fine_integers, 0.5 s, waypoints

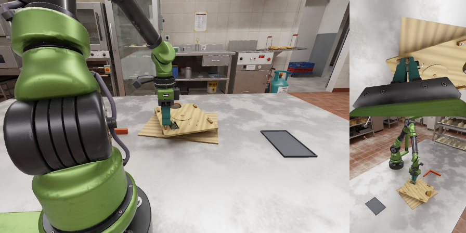R 340 -105 57, -1 0 -100, 100 8 -1, 11. Camera -174 -122 314, 90 -2 -43, -3 -100 -1
33987,-10515,5748,-21259,-23092,109,1104

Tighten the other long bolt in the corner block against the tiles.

34440,-10371,5735,-10941,-29451,118,1104
